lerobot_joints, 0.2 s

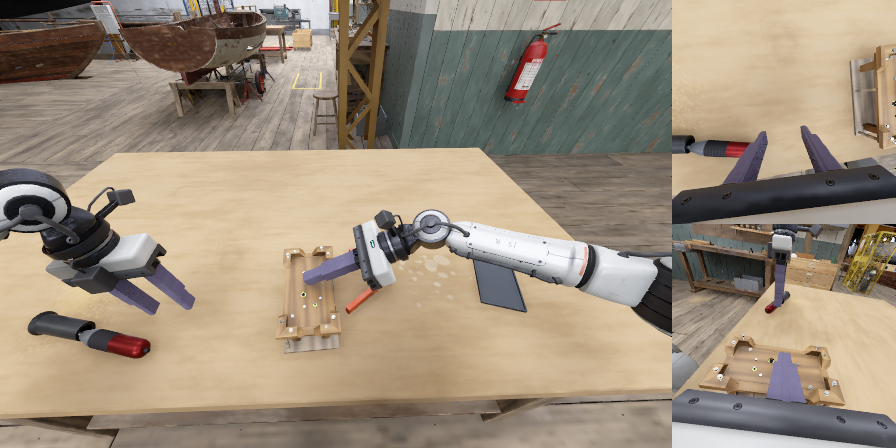R joints 66 40 -85 96 -53 39 -68, 445 41 855, -5 88 -47, 100 5 0, 0. L joints 71 74 -72 117 -90 85 45, 393 308 857, 3 -14 -99, 4 -99 14, 62. Torso joints 306. Base. Camera 153 -3 1281, 73 -2 -68, -3 -100 0
{"right_j1.pos": 65.6, "right_j2.pos": 39.6, "right_j3.pos": -85.1, "right_j4.pos": 95.5, "right_j5.pos": -53.5, "right_j6.pos": 39.2, "right_j7.pos": -68.2, "right_grip.pos": 0, "left_j1.pos": 70.9, "left_j2.pos": 73.7, "left_j3.pos": -71.8, "left_j4.pos": 117.5, "left_j5.pos": -90.0, "left_j6.pos": 85.4, "left_j7.pos": 45.2, "left_grip.pos": 48, "t1.pos": 306.4, "forward.pos": 0.0, "left.pos": 0.0, "turn_left.pos": 0.0}

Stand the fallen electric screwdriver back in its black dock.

{"right_j1.pos": 65.6, "right_j2.pos": 39.7, "right_j3.pos": -85.1, "right_j4.pos": 95.6, "right_j5.pos": -53.5, "right_j6.pos": 39.2, "right_j7.pos": -68.2, "right_grip.pos": 0, "left_j1.pos": 71.2, "left_j2.pos": 74.0, "left_j3.pos": -72.1, "left_j4.pos": 118.8, "left_j5.pos": -92.8, "left_j6.pos": 87.7, "left_j7.pos": 54.2, "left_grip.pos": 49, "t1.pos": 306.4, "forward.pos": 0.0, "left.pos": 0.0, "turn_left.pos": 0.0}
